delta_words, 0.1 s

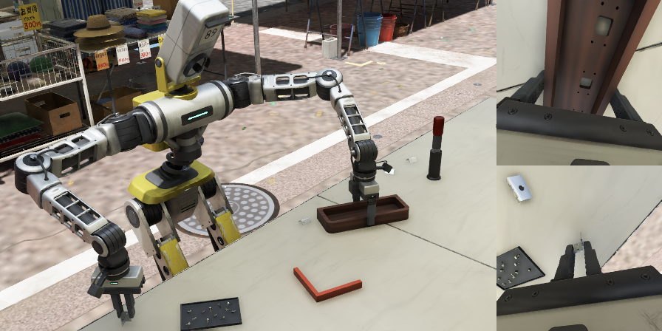R -348 880 1053, 2 100 2, -100 2 9, 17. L 302 907 1498, 0 100 0, 23 0 -97, 99. Base. Camera 930, -3 43 90, 100 6 0

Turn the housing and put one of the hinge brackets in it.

R right 33 up 17 away 29 tipaway 2 ccw 13 tipright 4 close 3 L down 1 open 11 B500500500
